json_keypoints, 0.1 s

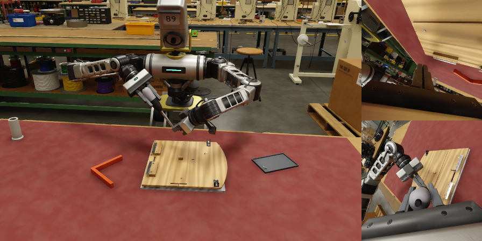R 471 -19 220, 34 73 -59, 61 -65 -46, 33. L 468 65 108, -45 -66 -61, 89 -37 -26, 2. Base. Camera 1506 226 628, -90 -12 -42, -14 99 0
{"right": {"points": [430.9, -106.8, 291.5, 455.2, -1.8, 232.5, 487.1, -36.1, 208.2]}, "left": {"points": [522.2, 143.6, 180.4, 477.9, 60.9, 104.8, 458.7, 68.9, 110.4]}, "base": [0.0, 0.0, 0.000]}

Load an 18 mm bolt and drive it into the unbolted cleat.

{"right": {"points": [430.6, -105.9, 291.1, 458.1, -3.8, 230.4, 484.3, -32.0, 210.3]}, "left": {"points": [521.5, 143.3, 180.8, 482.1, 57.9, 104.5, 453.2, 70.0, 112.7]}}
